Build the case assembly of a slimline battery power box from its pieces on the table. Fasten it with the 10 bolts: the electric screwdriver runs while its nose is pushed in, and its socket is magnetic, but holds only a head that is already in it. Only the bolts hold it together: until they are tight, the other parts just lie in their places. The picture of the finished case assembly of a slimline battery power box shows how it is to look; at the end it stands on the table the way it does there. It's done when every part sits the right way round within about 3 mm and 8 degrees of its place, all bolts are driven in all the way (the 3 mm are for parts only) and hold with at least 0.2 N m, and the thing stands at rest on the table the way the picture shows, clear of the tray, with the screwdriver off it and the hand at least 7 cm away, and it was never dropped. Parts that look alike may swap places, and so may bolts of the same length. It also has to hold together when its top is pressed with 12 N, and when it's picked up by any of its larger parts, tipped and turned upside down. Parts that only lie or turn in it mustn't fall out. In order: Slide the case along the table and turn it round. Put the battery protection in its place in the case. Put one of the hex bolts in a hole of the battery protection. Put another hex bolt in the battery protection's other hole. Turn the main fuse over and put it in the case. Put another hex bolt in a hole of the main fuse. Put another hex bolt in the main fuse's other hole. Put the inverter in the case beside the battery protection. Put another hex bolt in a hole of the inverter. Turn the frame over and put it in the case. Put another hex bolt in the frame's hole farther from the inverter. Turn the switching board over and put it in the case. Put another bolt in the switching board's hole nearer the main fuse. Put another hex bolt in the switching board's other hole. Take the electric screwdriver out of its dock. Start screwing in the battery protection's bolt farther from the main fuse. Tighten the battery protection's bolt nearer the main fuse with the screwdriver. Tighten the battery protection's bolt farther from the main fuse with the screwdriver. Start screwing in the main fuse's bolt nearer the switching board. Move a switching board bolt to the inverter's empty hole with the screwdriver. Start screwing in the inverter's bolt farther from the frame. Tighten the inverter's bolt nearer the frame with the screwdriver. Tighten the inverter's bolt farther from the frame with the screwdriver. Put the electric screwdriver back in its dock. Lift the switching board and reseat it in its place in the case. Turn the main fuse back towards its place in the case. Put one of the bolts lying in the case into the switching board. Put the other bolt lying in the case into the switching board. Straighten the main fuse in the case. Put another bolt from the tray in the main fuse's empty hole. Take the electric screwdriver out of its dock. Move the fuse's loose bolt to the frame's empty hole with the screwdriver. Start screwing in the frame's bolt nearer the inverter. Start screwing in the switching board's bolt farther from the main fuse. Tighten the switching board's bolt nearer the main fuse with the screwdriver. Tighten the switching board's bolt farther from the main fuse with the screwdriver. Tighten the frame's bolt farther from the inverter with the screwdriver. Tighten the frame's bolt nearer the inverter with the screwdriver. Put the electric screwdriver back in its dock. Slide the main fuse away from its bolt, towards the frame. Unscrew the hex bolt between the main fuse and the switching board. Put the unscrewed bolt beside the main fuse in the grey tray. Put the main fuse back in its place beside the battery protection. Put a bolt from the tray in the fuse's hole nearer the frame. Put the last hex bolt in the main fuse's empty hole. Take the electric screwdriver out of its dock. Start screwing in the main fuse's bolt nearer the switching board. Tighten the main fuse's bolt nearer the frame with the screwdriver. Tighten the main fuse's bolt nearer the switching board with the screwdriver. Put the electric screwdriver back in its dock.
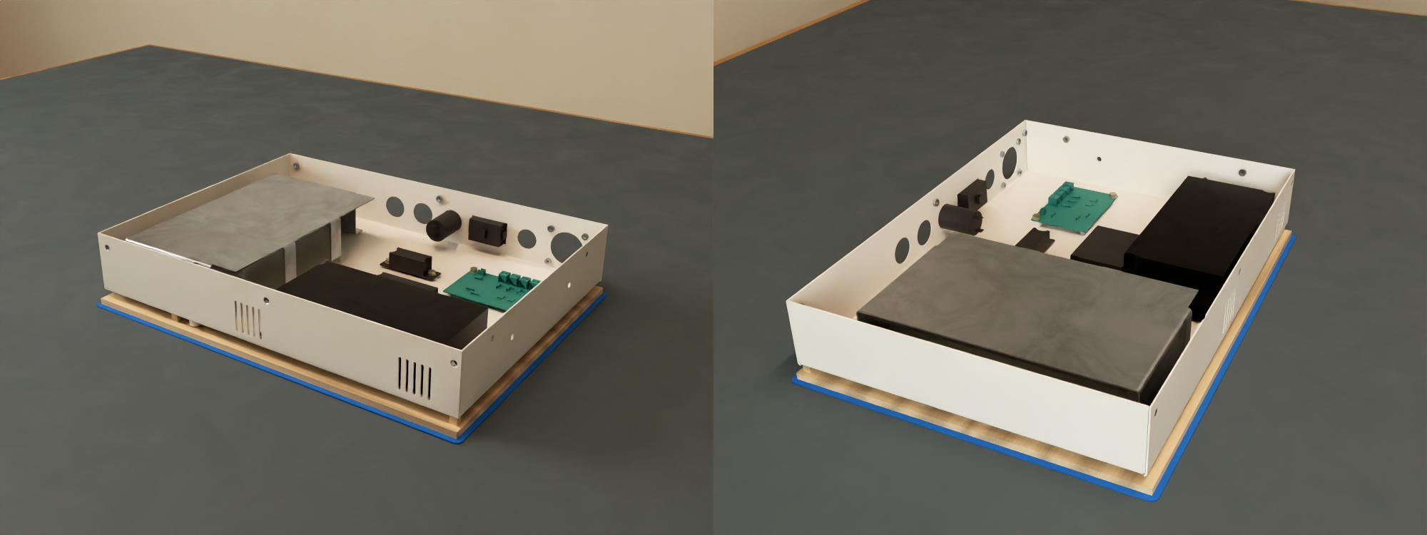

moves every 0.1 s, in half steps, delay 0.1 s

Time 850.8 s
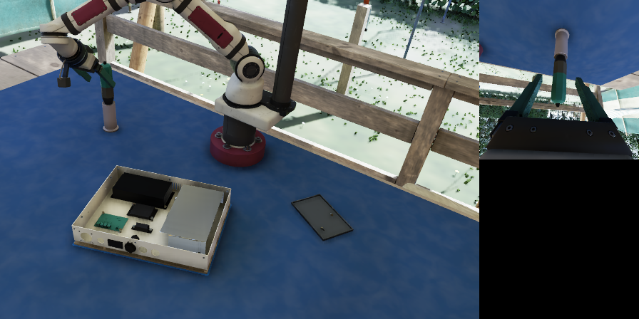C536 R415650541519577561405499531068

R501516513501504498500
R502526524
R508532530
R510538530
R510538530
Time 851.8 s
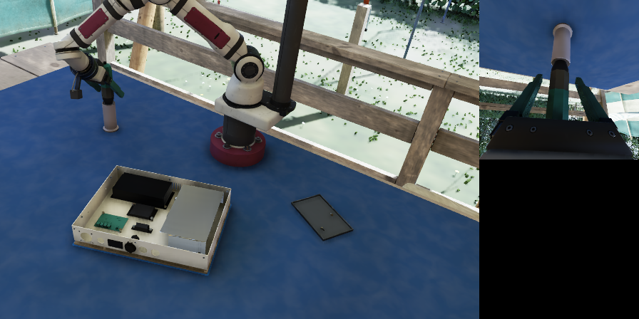C536 R418664552521576561405500532068

hold
R500498500500500500460
R500500500500500500460
R500500500500500500460
R500500500500500500460
R500500500500500500460
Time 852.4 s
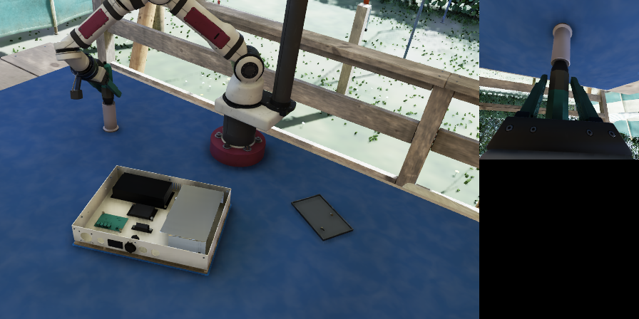C536 R418664552521576561405500532041

R500500500500500500466
hold
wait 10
R500492500
R499476502
R499456502
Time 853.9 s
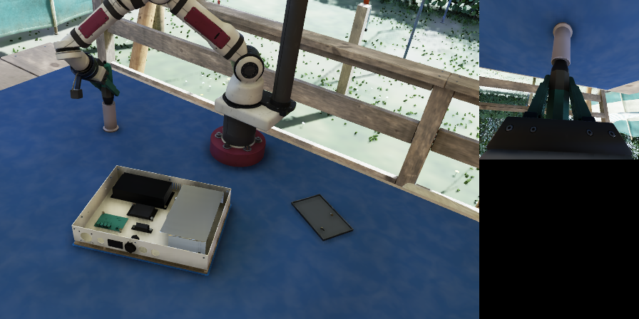C536 R418663552521576561405500532034

R498440499
R498434499
R500432500
R502432501
R499434502
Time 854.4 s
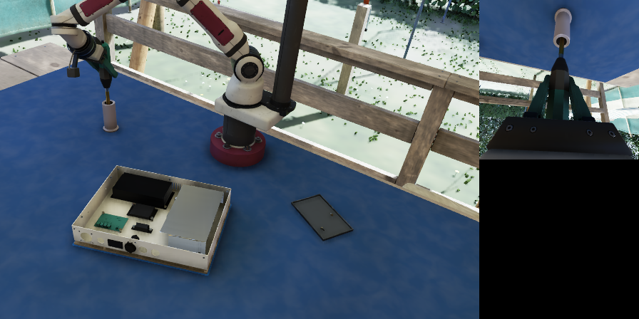C536 R418647553521577561405500532034

R497442498
R498456489502498501500
R498472472502492501500
R497490446501486498500
R498502424501482498500
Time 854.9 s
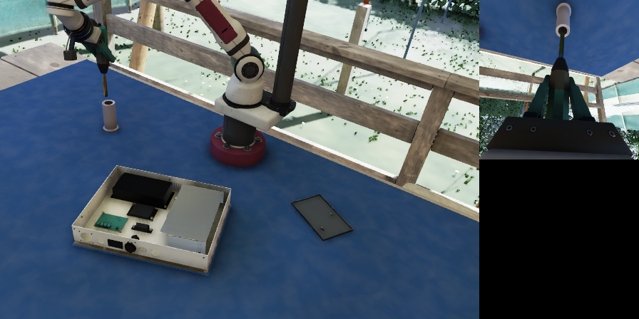C536 R417635548518576562404499529034

R501510410500478500500
R506514403497476500500
R512514402498476499500
R519512405498476499500
R526512403498476499500
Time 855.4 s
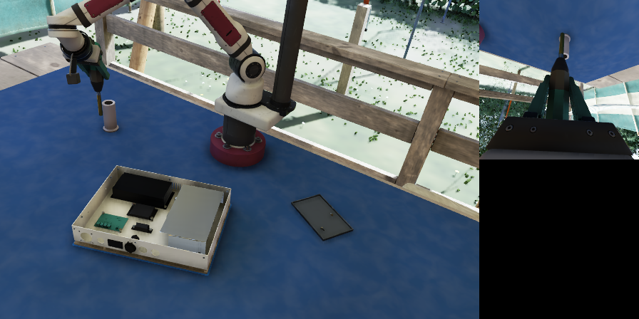C536 R419638523505575566400500508034

R532512402498476499500
R535512404498476499500
R540512408497474500500
R545512411498474499500
R550512415498476499500
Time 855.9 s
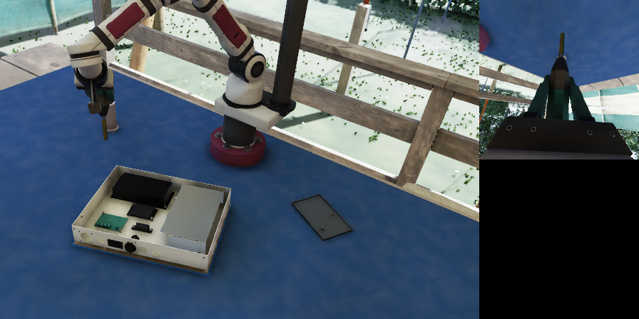C536 R428641498489576565401499483034

R553512420498476499500
R558512424498474499500
R563512427498474499500
R571514430500474497500
R573514434500474497500
